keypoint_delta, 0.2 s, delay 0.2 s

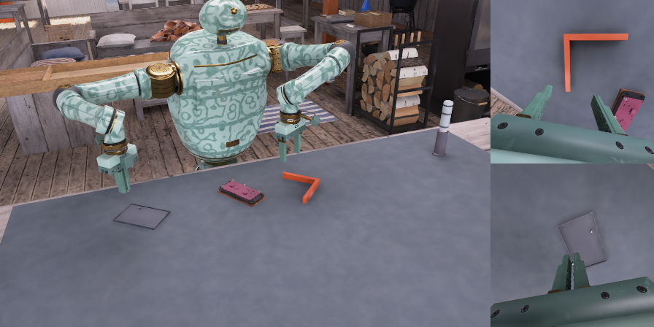R -386 626 1064, 0 100 -1, 50 0 87, 6. L 121 639 1264, 0 100 1, -65 0 -76, 68. Base. Camera 1503, -2 47 88, 100 5 0

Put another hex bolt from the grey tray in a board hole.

R528505494515500504494499501 L500500500497500496503500503 B500500500
